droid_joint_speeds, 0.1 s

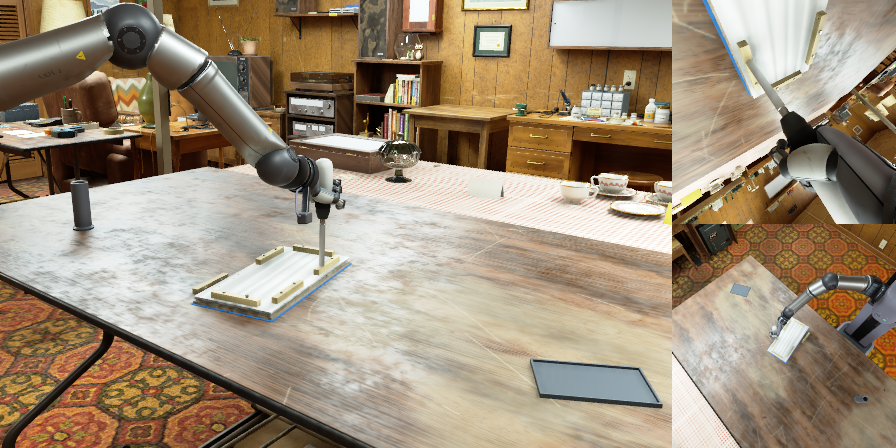R joints 122 32 -11 75 -66 35 -65, 657 -432 157, 83 -52 -20, 42 82 -39, 0, tips 31 55 85, 16 30 59, 5 28 61, -8 28 59. Torso joints 729. Base. Camera -295 -1114 438, 77 58 -27, 60 -80 1

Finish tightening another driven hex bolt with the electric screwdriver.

[0.07, -0.02, -0.02, 0.05, 0.00, -0.03, 0.01, 1.00, 0.000, 0.000, 0.000, 0.000, 0.000, 0.000, 0.000, 0.000, 0.000, 0.000, 0.000, 0.000, 0.000, 0.000, 0.000, 0.00]
